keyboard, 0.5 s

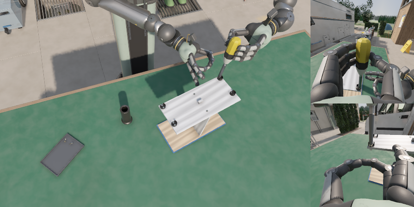R 235 685 552, 75 13 -64, -65 1 -76, 0, tips 0 -9 128, 23 78 145, 0 4 130, -23 86 142. L 264 520 500, -82 -1 -57, -57 0 82, 27, tips 0 24 144, 23 -21 146, 0 -21 146, -23 -21 147. Base. Camera 1634, 2 87 49, 100 -2 0

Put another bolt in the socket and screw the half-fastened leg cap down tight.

L> a1 f4 x15
